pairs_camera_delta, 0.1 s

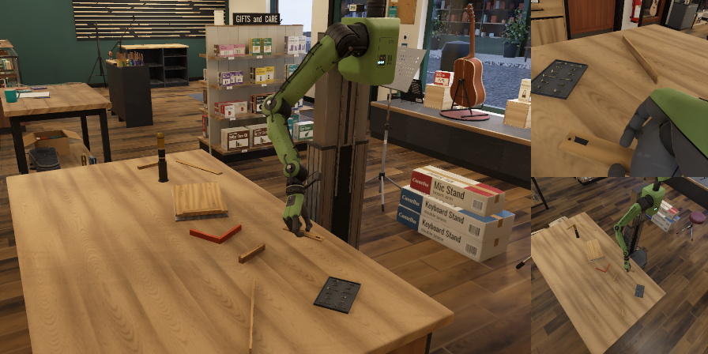R 131 191 1515, 37 92 11, -53 31 -79, 12, tips 17 27 107, 17 64 108, 6 45 63, -10 43 56. Base. Camera 750, 1 -94 -34

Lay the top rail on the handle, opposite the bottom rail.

position x=-21 y=-10 z=-2 rotation rx=+2.1 ry=+7.0 rz=+2.7 grip=-12 thumb thumb_x=+0 thumb_y=+4 thumb_z=-3 index index_x=+1 index_y=-8 index_z=-4 middle middle_x=+0 middle_y=-1 middle_z=+0 ring ring_x=+0 ring_y=+0 ring_z=+0 | base forward=+0 left=+0 turn_left=+0.0
